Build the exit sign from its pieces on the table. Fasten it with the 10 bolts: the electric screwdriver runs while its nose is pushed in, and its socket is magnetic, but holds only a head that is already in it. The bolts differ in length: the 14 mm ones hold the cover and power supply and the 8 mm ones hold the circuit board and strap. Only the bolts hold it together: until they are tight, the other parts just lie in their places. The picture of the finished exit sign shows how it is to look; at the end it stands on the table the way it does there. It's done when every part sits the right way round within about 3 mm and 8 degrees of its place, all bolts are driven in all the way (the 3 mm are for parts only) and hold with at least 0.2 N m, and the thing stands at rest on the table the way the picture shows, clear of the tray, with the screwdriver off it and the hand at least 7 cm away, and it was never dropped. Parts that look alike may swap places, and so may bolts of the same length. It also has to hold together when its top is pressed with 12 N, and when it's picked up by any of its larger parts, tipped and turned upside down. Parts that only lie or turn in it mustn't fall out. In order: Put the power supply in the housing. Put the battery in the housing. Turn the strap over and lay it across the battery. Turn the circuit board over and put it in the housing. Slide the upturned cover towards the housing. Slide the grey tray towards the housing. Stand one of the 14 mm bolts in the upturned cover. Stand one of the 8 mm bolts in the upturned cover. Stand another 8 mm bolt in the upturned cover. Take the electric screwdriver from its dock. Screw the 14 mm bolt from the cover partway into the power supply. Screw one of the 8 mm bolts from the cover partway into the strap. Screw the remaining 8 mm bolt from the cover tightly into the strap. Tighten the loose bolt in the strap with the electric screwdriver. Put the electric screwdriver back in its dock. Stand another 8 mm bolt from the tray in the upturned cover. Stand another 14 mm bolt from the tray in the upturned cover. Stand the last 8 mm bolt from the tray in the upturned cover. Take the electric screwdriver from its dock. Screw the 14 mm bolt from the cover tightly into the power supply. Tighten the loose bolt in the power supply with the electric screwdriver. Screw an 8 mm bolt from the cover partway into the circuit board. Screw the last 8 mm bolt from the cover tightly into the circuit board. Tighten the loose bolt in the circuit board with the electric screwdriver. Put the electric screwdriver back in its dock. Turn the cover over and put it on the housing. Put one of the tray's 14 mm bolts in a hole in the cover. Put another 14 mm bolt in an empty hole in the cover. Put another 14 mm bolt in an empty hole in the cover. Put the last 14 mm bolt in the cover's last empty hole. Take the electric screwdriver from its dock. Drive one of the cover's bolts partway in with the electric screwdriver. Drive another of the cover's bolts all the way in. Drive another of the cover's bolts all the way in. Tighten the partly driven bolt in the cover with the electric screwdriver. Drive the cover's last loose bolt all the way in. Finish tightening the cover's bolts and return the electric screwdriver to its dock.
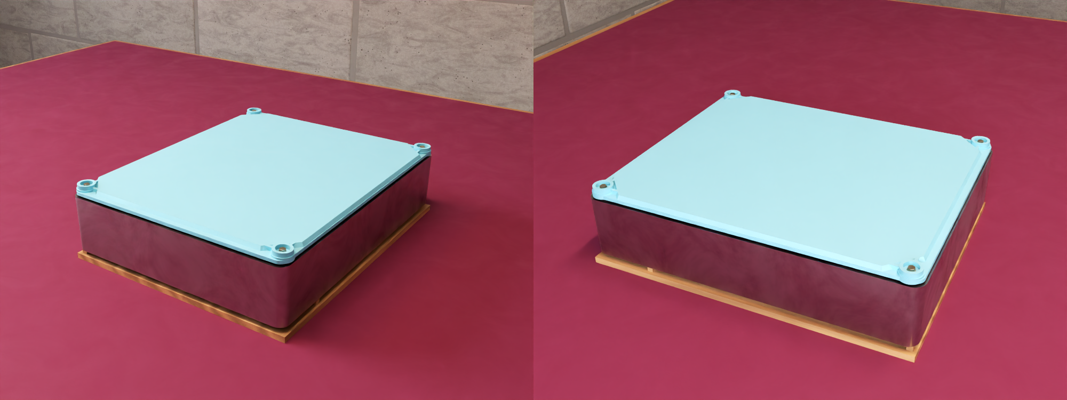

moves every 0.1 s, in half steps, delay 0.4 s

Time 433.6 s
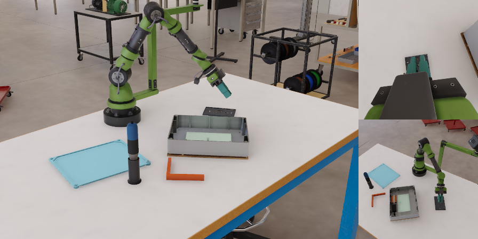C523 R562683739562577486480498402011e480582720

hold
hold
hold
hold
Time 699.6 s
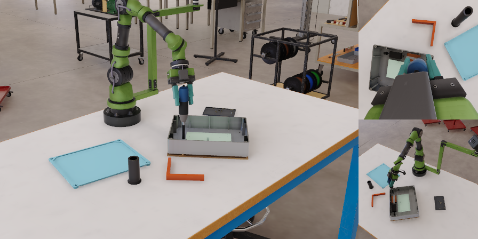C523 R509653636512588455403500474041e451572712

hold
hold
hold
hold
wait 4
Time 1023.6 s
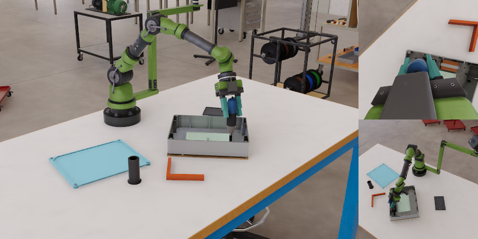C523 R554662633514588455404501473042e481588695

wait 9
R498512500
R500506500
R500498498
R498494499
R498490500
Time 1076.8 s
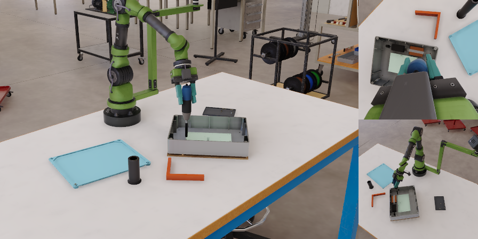C523 R512654646513588455404501474041e447571714

R489462486
R478462470500502500500
R463478447
R450496428502504500500
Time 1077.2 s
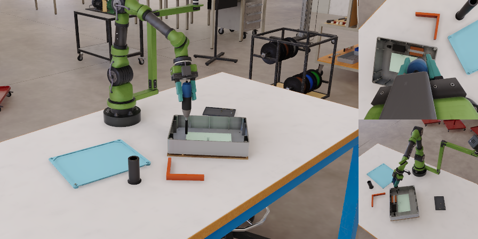C523 R512649646513588455404501474041e446571715

R443506417502506500500
R442506413
R440506414500504502500
R439508416500506502500
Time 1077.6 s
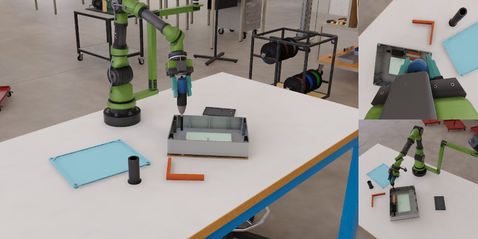C523 R504644635512589455403501476041e445571714

R435510419
R433510419500504500500
R429506425500506500500
R420502433
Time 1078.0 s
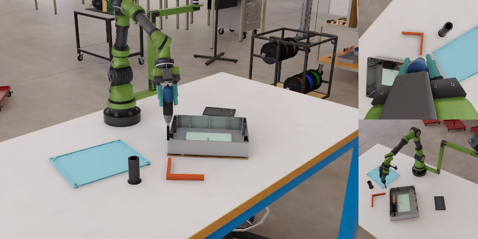C523 R491646616510589456402501479041e449572706

R415500438500504500500
R410500443500504500500
R407498448498504500500
R406496452498504500500
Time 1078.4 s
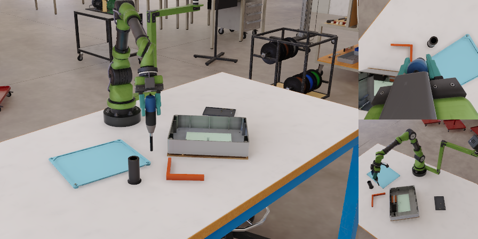C523 R475648600508589456402501482041e449575696

R405498455498506500500
R405502455
R407504456498504500500
R410502458498504500500
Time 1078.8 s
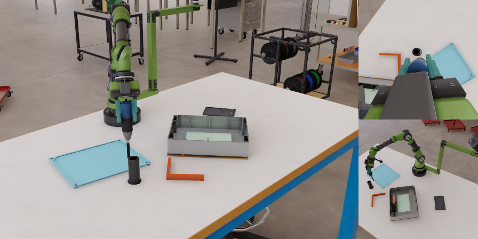C523 R456649588507589456401501485041e445578688

R408502458498504500500
R408502458498504500500
R421512463498504500500
R440526473
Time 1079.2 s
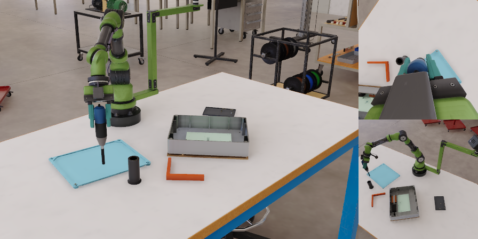C523 R435650578506589455401500488041e440582680

R468532485498502500500
R488530495
R500518498
hold
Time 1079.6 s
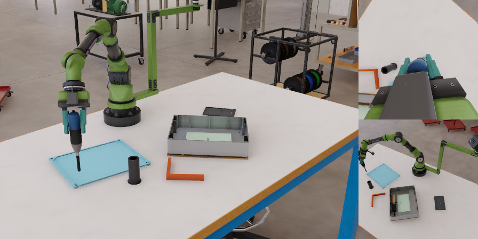C523 R418653571505589454400500491041e433588672

hold
hold
hold
hold
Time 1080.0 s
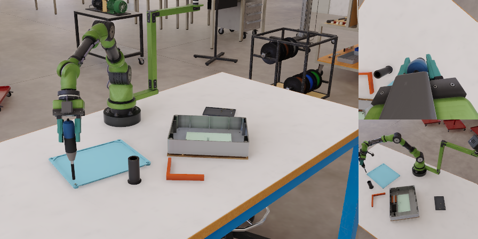C523 R417658570504588453400500491041e432589670

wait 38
R500500502
R500506502
R503512503
R501514506
R501514506
R501508504
R500502502
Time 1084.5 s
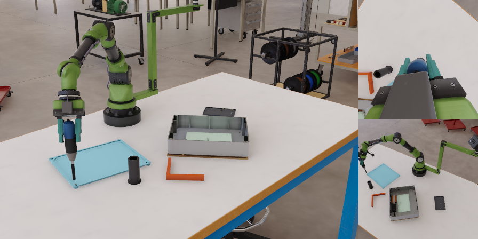C523 R417659570504588453400500491041e432589670

hold
R500498500
hold
hold
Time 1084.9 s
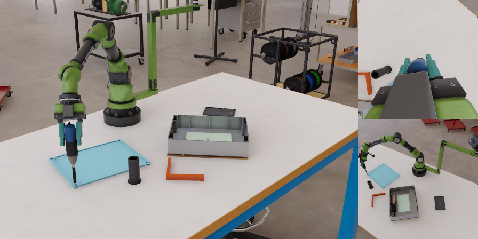C523 R417662571504588453400500491041e432589670

hold
R500500500
R498504500
R500508500
R500508500
R502506500
R500504500
R500506502
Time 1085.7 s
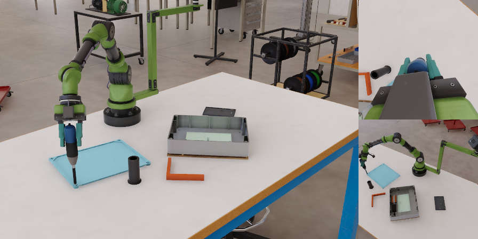C523 R417663571504588453400500491041e432589670

R500508502
R500510502
R502512501
R502512501
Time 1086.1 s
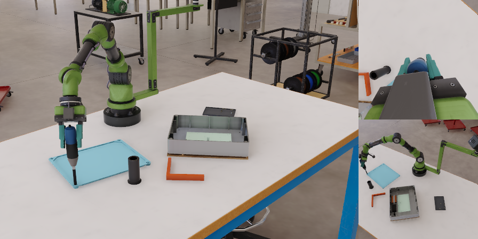C523 R417663571504588453400500491041e432589670

R502514501
R500516502
R499516502
hold
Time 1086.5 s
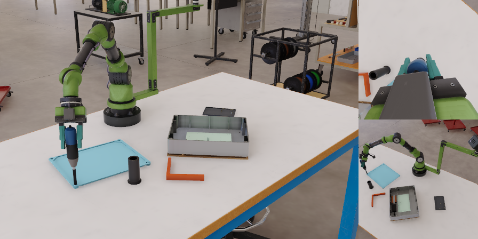C523 R417664571504588453400500491041e432589670

hold
hold
hold
hold
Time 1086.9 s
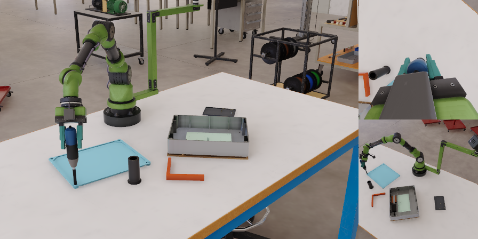C523 R417664571504588453400500491041e432589670

hold
hold
hold
hold
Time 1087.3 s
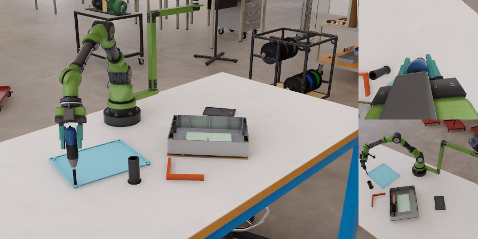C523 R417664571504588453400500491041e432589670

hold
R500510502
R500502502
R502494500
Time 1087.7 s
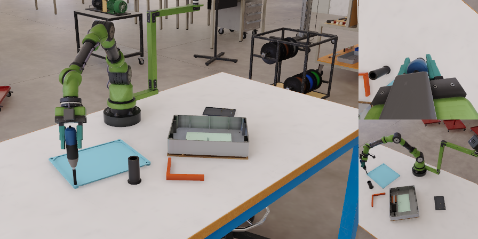C523 R417664571504588453400500491041e432589670

R500490500
R500484500
R500474500
R500474500
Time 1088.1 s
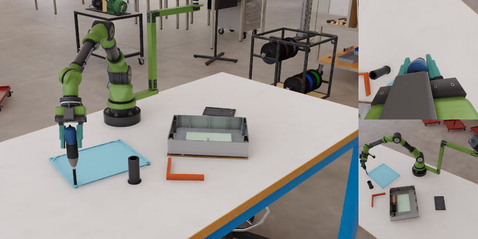C523 R417663571504588453400500491041e432589670

R500478500
R500482500
R502484500
R500490500
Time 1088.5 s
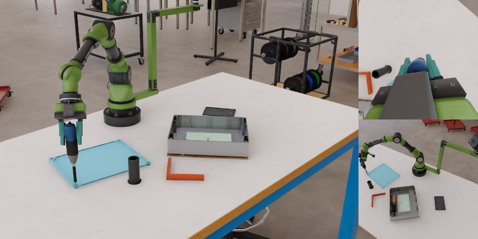C523 R417660571504588453400500491041e432589671

hold
hold
hold
hold
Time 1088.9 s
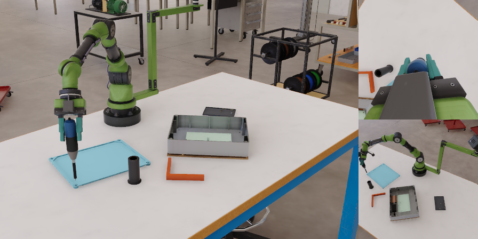C523 R418657571504588453400500491041e433588671

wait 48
R500490500
R500474500
R500450500
R501422498
R516414500
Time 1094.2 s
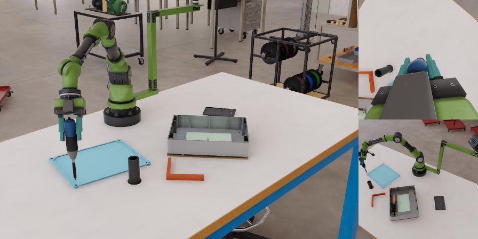C523 R417657571504588453400500491041e432588671

R547426505500498500500
R577452512502498500500
R595476518504498499500
R604494520504498499500
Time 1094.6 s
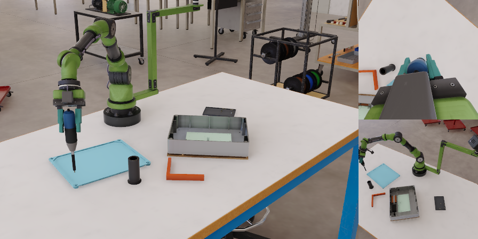C523 R418644571504588453400500491041e434587673

R605498518502496500500
R605500518504496499500
R604500520504496499500
R604498522
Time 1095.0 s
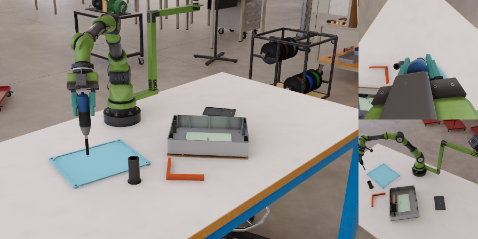C523 R435636574505589455401500490041e441583677

R603496527502498500500
R601496534504496501500
R598496538
R597496543502496500500
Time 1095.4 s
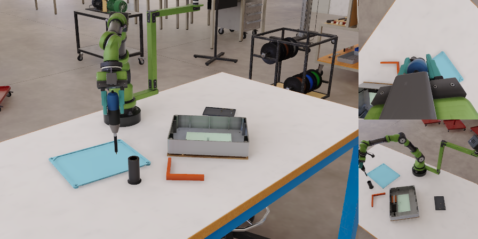C523 R458636578506590457401501487041e449582680

R594498548
R593498552500496500500
R591498554
R590498557500498500500
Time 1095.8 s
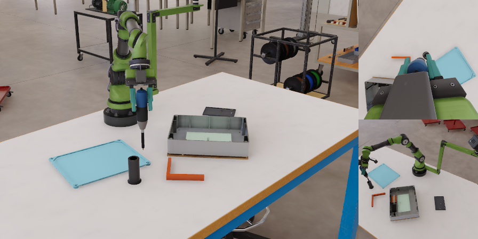C523 R480636585506591459401500485041e455581684

R587500555502496500500
R585502556
R585502562500498502500
R582500569499496502500
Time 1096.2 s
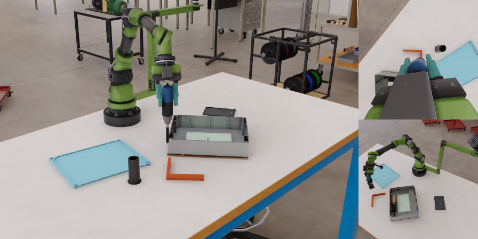C523 R500636597507591459401500483041e461580690

R580496569
R575496573500498498500
R570496580500496498500
R561496584498496499500
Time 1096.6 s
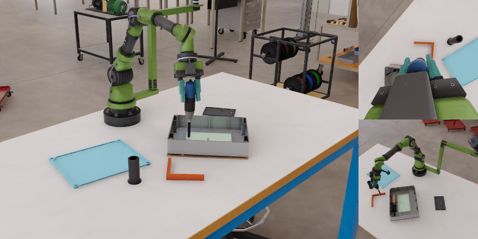C523 R519636610507591459402499481041e467580695

R556496587498496499500
R552496590498496499500
R553496592498498499500
R553496592498498499500
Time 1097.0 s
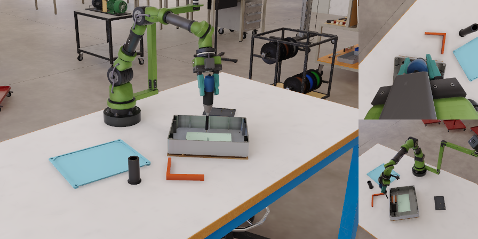C523 R534636626509591459402500478041e470579701

R555498592498496499500
R552504588498496499500
R546508581498498499500
R535520561498498500500
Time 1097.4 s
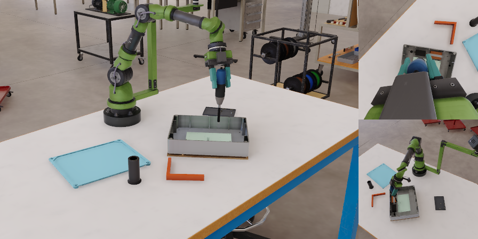C523 R546636646511589457403500476041e472579708

R518540531e513506501
R504556507
R500558500
R500552500
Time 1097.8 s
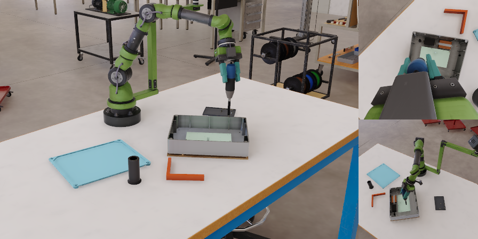C523 R557637664512588455403501474041e476580713

R500540498
R500526498
R500510498
hold
